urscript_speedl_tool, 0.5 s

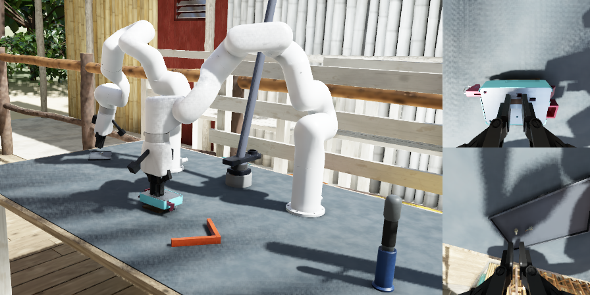R -549 463 2029, -25 97 6, -22 0 -98, 9. L -185 441 1330, 0 100 0, -77 0 63, 17. Camera 518, 1 22 97, 100 -4 0

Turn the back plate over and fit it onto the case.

speedl(in_tool([0.000, 0.000, 0.000, 0.00, 0.00, 0.00]), a=5) # right
rq_move(228) # right
speedl(in_tool([0.000, 0.000, 0.000, 0.00, 0.00, 0.00]), a=5) # left
rq_move(255) # left
